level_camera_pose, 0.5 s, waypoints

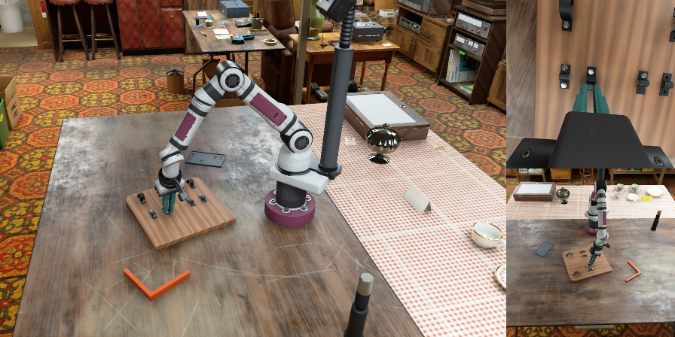R -247 889 1181, -14 96 25, 85 -1 53, 8. Camera 932, 2 52 85, 100 -3 0
R438722545486596525585499553008

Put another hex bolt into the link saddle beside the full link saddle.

R438723545486596525585499553000
